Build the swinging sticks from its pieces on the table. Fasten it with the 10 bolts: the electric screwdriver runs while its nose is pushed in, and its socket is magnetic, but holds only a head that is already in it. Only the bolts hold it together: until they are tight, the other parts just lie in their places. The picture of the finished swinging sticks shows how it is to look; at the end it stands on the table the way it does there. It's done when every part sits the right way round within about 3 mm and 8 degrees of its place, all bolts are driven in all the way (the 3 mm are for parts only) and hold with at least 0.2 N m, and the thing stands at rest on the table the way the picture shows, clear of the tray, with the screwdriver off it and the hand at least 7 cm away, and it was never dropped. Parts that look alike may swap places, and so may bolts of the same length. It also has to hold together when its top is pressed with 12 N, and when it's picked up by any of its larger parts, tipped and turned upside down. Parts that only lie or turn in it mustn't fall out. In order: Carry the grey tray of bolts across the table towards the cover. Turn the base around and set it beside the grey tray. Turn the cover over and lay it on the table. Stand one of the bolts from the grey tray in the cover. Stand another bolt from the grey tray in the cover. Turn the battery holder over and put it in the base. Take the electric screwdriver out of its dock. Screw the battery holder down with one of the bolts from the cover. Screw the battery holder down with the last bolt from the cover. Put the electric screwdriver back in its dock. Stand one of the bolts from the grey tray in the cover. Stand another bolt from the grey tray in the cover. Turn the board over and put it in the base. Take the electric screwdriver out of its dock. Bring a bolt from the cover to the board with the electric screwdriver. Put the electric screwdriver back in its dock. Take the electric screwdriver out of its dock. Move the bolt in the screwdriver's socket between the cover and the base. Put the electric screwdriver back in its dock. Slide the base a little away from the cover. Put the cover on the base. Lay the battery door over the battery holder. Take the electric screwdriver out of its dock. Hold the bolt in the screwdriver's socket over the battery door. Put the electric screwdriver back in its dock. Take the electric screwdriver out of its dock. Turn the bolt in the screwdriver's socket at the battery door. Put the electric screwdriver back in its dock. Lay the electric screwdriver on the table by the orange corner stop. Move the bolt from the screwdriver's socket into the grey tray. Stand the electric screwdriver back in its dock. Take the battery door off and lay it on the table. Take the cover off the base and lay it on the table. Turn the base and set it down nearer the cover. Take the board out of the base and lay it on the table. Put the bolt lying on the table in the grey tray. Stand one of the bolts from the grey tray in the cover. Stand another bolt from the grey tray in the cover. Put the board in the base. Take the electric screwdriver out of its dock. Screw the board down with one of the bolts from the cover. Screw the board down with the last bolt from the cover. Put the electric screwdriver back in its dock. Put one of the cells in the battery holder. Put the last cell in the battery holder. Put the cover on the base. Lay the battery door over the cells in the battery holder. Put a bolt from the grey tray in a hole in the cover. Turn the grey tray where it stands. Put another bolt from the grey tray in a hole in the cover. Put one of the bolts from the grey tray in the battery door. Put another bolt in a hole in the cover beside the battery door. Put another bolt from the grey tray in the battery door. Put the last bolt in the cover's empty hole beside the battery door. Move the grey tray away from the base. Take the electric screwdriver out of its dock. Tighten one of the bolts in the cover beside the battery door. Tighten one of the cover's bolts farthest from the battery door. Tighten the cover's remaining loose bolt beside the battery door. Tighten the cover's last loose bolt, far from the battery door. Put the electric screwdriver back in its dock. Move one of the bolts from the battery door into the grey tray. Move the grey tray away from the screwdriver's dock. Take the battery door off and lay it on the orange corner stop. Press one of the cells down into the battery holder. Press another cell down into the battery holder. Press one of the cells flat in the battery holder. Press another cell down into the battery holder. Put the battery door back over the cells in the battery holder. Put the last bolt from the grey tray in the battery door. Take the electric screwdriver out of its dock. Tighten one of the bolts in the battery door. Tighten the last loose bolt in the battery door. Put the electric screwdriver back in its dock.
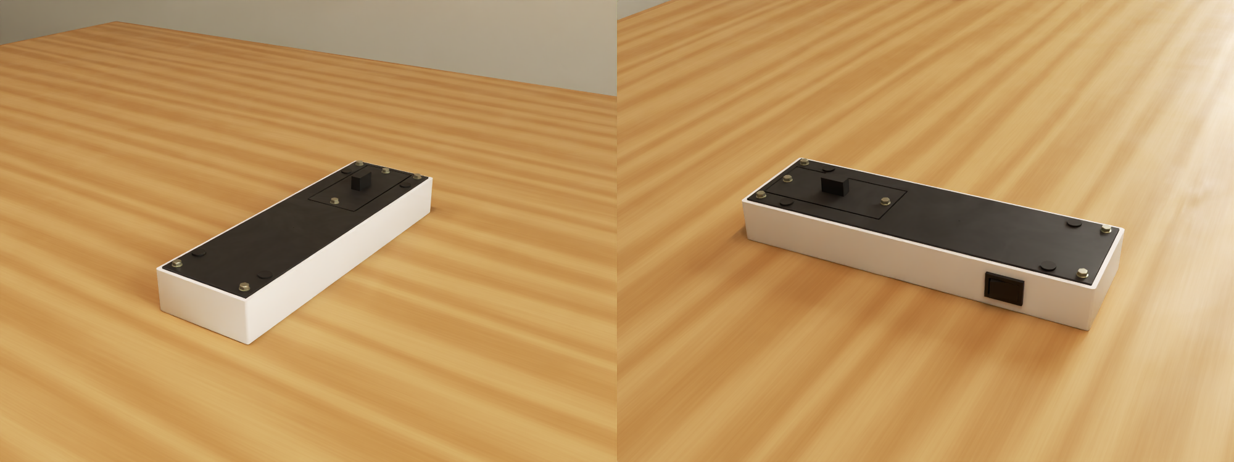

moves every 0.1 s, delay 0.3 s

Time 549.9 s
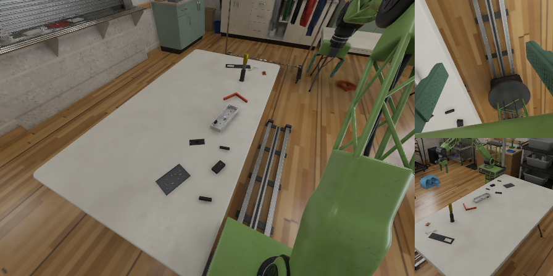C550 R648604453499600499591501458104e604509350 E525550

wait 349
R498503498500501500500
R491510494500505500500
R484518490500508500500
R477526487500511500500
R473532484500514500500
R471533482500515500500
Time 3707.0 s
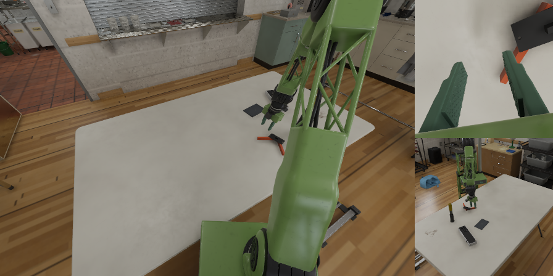C548 R591674432492600503551507414048e580508376 E502548

R492500509499528502500
R491500509499527502500
R491501509499527502500
R490501509498527503506
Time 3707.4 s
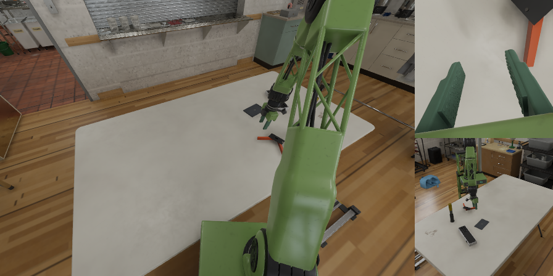C548 R587674437491600505511506401054e577509378 E502548

R491500508498526503500
R493500507499523502500
R495500505499517501500
R497500503499511501500
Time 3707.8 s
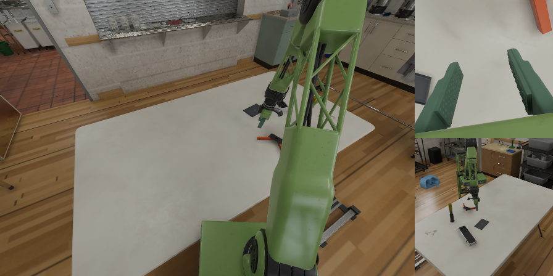C548 R583674441490599506468503405060e575511380 E502548

R498500501500506500500
hold
hold
hold
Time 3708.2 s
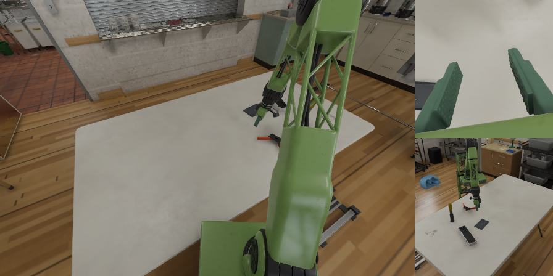C548 R581674443489599507444500417060e574511381 E502548

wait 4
B500499500
B503496502
B507490504
R500501501 B510483507
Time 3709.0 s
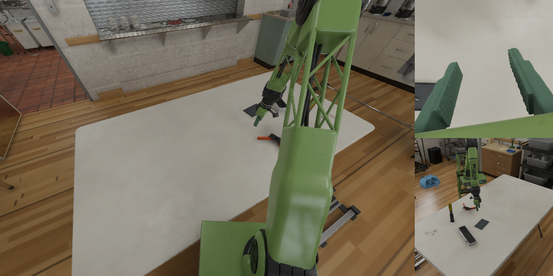C548 R580674443490599508442501418060e573511381 E502548

B513476509
B517470512
B521465514
B522459516
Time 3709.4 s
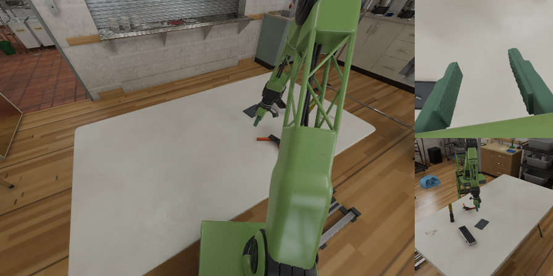C548 R580674443490599508442501418060e573511381 E502548

B524454518
B527450519
B527446521
B527442522
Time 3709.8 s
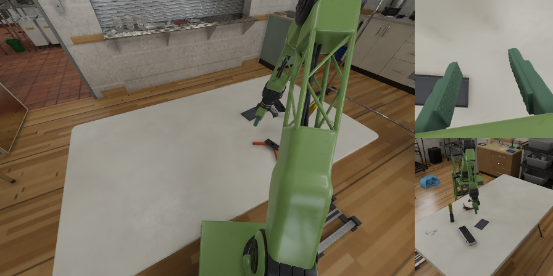C548 R580674443490599508442501418060e573511381 E502548

B528439523
B528437523
B527436523
B526436524
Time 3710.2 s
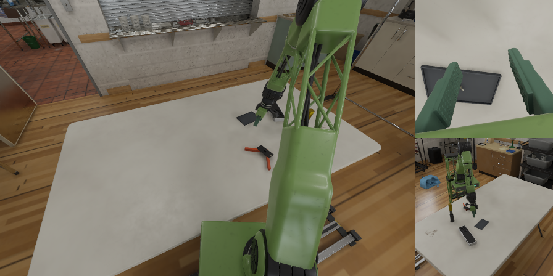C548 R581674443490599508442501418060e573511381 E502548

B524436524
B522437523
B521440521
B518443520
